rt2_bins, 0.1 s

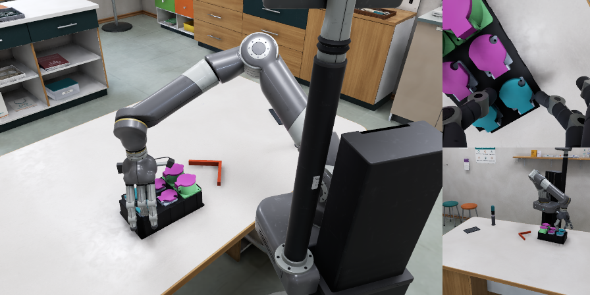R 335 463 102, -4 -5 -100, -98 21 3, 61, tips 0 -43 175, 30 100 173, 0 41 178, -30 102 173. Base. Camera -562 485 915, 79 -23 -57, -28 -96 1

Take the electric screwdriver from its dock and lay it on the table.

0 129 128 137 128 128 128 150 128 128 128 128 135 123 128 128 128 128 129 127 128 128 128
